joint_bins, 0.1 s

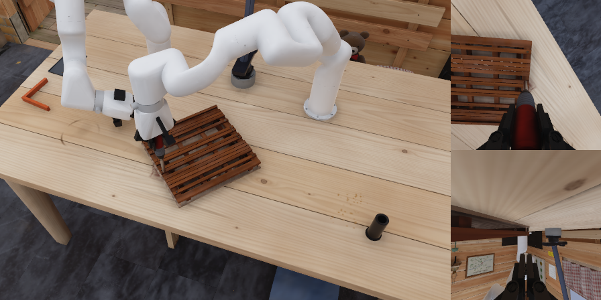R joints -56 27 38 134 28 79 -152, 342 -262 85, -44 81 -38, -88 -47 0, 2. L joints 24 41 29 68 -21 75 105, 547 -102 199, 3 1 -100, 80 -60 2, 31. Camera 1209 348 1122, -59 -21 -78, -32 95 -1

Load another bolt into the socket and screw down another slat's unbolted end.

128 128 128 128 128 128 128 0 128 127 128 127 129 130 129 0
